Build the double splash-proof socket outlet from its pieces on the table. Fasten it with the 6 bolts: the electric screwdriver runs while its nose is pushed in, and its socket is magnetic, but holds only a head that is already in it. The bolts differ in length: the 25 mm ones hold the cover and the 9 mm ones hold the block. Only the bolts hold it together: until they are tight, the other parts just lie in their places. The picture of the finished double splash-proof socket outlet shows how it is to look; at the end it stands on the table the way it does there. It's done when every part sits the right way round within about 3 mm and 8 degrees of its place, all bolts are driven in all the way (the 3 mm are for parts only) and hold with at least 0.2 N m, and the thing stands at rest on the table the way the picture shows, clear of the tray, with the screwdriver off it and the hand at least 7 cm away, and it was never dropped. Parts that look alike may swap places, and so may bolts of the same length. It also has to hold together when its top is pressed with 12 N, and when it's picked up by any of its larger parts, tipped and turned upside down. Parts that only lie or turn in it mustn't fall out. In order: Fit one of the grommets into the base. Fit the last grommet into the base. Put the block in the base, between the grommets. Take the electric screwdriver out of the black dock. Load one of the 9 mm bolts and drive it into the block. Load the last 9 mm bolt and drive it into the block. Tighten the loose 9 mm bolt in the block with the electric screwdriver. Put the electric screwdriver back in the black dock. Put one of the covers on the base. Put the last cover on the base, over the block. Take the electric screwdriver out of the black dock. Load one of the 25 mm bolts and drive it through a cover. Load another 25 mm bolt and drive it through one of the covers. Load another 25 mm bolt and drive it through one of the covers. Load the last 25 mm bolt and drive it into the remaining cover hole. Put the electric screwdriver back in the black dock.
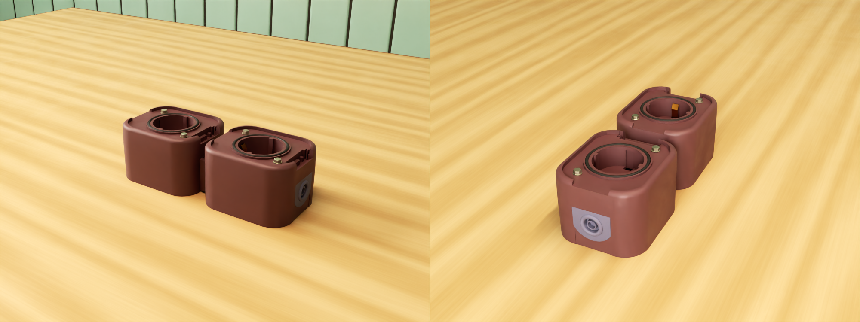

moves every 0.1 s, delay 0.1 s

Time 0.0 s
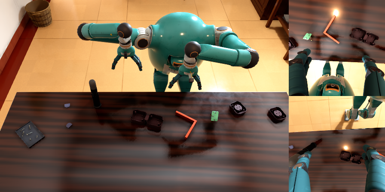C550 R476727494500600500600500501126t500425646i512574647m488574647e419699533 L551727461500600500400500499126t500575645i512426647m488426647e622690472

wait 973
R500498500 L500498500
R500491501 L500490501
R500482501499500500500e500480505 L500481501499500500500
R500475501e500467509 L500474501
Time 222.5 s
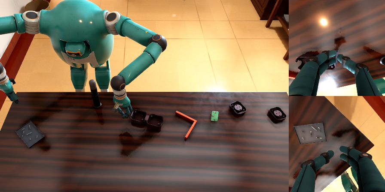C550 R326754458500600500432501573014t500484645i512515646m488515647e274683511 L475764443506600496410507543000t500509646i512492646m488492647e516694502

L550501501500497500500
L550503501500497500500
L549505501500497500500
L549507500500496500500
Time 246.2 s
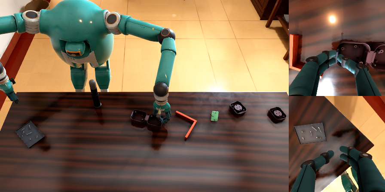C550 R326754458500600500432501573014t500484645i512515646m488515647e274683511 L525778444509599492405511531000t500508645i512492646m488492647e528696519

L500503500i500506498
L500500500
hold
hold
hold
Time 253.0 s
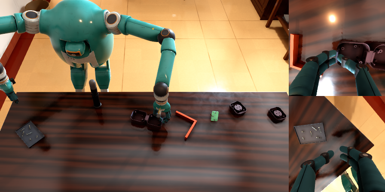C550 R326754458500600500432501573014t500484645i512515646m488515647e274683511 L525778444509599494405510530000t500509645i512492647m488492647e528696518

hold
hold
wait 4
L500501500
L500502500
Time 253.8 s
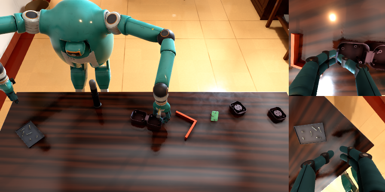C550 R326754458500600500432501573014t500484645i512515646m488515647e274683511 L525777444510599495405511530000t500509645i512492647m488492647e527696517

L500503500
Lm500507497
L500501500
L500501500
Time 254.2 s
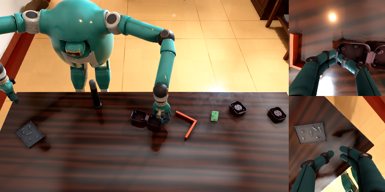C550 R326754458500600500432501573014t500484645i512515646m488515647e274683511 L525778444510599495405511530000t500509645i512492647m488492647e527697517

L500502500
L500502500i500507497
L500502500
L500502500
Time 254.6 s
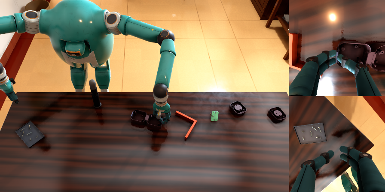C550 R326754458500600500432501573014t500484645i512515646m488515647e274683511 L525779444510599495405511530000t500509645i512492646m488492647e527697517

L500502500
L500502500
L500503500
L500503500
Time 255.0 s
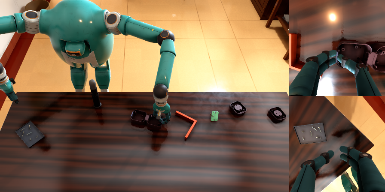C550 R326754458500600500432501573014t500484645i512515646m488515647e274683511 L525780444510599495405511530000t500509645i512492646m488492647e527697517

L500504500
L500505500
L500504500
L500503500
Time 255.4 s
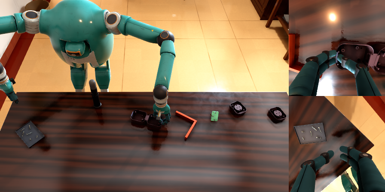C550 R326754458500600500432501573014t500484645i512515646m488515647e274683511 L525782444510599495405511530000t500509645i512492646m488492647e527698517

hold
L500502500
L500502500
hold
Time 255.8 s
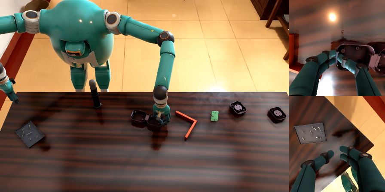C550 R326754458500600500432501573014t500484645i512515646m488515647e274683511 L525782444510599495405511530000t500509645i512492646m488492647e527699516

hold
hold
hold
hold
hold
hold
hold
hold
hold
hold
hold
hold
hold
hold
hold
hold
hold
hold
hold
hold
hold
hold
hold
hold
hold
hold
hold
hold
hold
hold
hold
Li500506498m500506498
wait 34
Lt500496499i500504499m500504499
Lt500499500i500501500m500501500
Lt500501500i500499500m500499500
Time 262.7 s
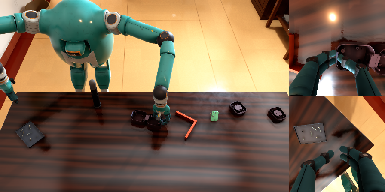C550 R326754458500600500432501573014t500484645i512515646m488515647e274683511 L525782444510599495405511530000t500509645i512492647m488492647e527699516

Lt500503500i500497500m500497500
Lt500504500i500496500m500496500
Lt500504500i500496500m500496500
hold
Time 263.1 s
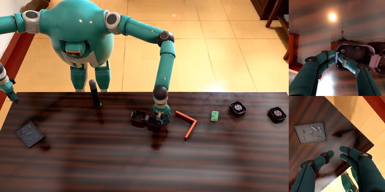C550 R326754458500600500432501573014t500484645i512515646m488515647e274683511 L525783444510599495405511530005t500512646i512489647m488489647e527699516

hold
Lt500501500
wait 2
L500498500
L500495500
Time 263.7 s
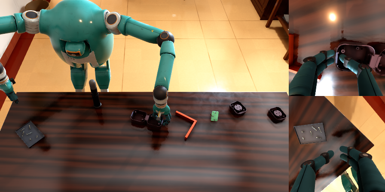C550 R326754458500600500432501573014t500484645i512515646m488515647e274683511 L525783444510599495405511530011t500515646i512486647m488486647e527699516

L500491500
L499486500
L499479500
L500476500
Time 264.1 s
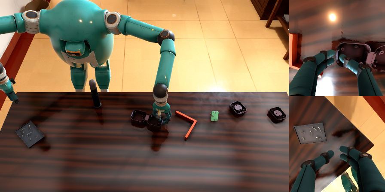C550 R326754458500600500432501573014t500484645i512515646m488515647e274683511 L524778444510599495405511530011t500515646i512486647m488486647e527697517

L500478500
L500484500
L500492500
hold
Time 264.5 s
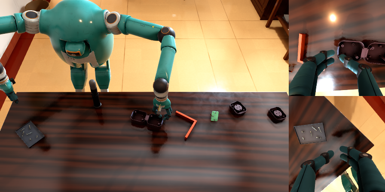C550 R326754458500600500432501573014t500484645i512515646m488515647e274683511 L524769444510599495405511530011t500515646i512486647m488486647e528694519

hold
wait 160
R500498500
R500491500
R500481500
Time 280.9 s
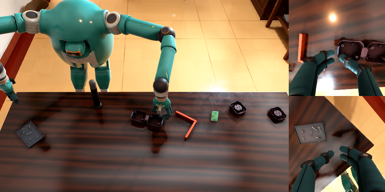C550 R326753458500600500432500573014t500484645i512515646m488515647e274683511 L524769444510599495405511530011t500515646i512486647m488486647e528694519

R501468500
R501457500
R500453500
R499454500
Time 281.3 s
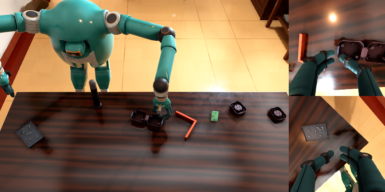C550 R327738458500600499432501573014t500484645i512515646m488515647e275679512 L524769444510599495405511530011t500515646i512486647m488486647e528693519

R499465500
R499477499
R500489500
hold
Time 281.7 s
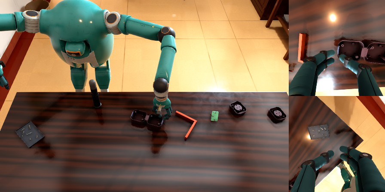C550 R326724458501600499432501573014t500484645i512515646m488515647e276675513 L524769444510599495405511530011t500515646i512486647m488486647e528693519

hold
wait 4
B500501500
B500503500
B499506500
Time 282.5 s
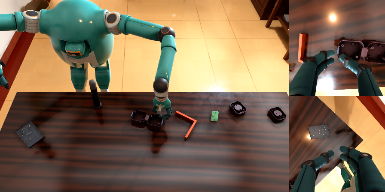C550 R326724458500600500432501573014t500484645i512515646m488515647e276675513 L525769444510599495405511530011t500515646i512486647m488486647e528694519

B499509500
R501499500 B499511500
B499513500
B499515500
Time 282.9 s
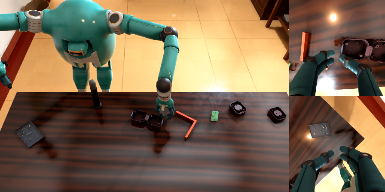C550 R331724459500600500432501573014t500484645i512515646m488515647e279675513 L529769444510599495405511530011t500515646i512486647m488486647e532693519

B499517500
B499519500
B498521500
B498523500
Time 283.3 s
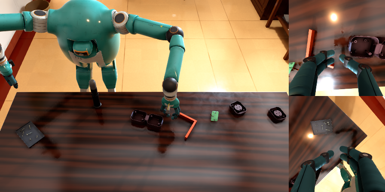C550 R338724459500600500432501573014t500484645i512515646m488515647e287675514 L537769445510599495405511530011t500515646i512486647m488486647e539693520

B498525500
B498527499
B498529499
B498531500
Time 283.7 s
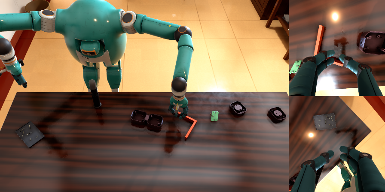C550 R349724460500600500432501573014t500484645i512515646m488515647e298675515 L548769446510599495405511530011t500515646i512486647m488486647e550693521

B497532500
B497533500
B497535500
B497536500
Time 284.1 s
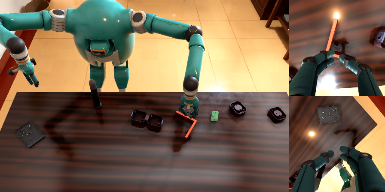C550 R364724461500600500432501573014t500484645i512515646m488515647e312675516 L562769447510599495405511530011t500515646i512486647m488486647e564694522

B497537500
B497537500
B497538499
B497539499
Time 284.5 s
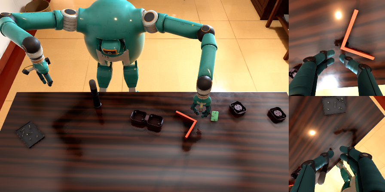C550 R380724463500600500432501573014t500484645i512515646m488515647e328675518 L578769448510599495405511530011t500515646i512486647m488486647e580693523

B497540500
B497540500
B497540500
B497539500
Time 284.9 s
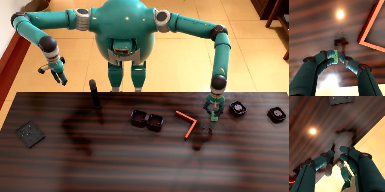C550 R398724464500600500432501573014t500484645i512515646m488515647e345675519 L596769450510599495405511530011t500515646i512486647m488486647e597693524

B497539500
B497540499
B497540499
B497539500
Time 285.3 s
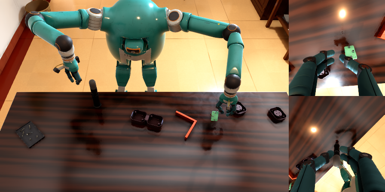C550 R415724466500600500432501573014t500484645i512515646m488515647e362675521 L613769451510599495405511530011t500515646i512486647m488486647e615693526

B497537500
B497537500
B497536500
B497535500
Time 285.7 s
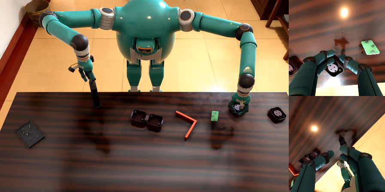C550 R431724467500600500432501573014t500484645i512515646m488515647e379675522 L629769452510599495405511530011t500515646i512486647m488486647e632693527

B497534499
B497533499
B497531500
B498530500
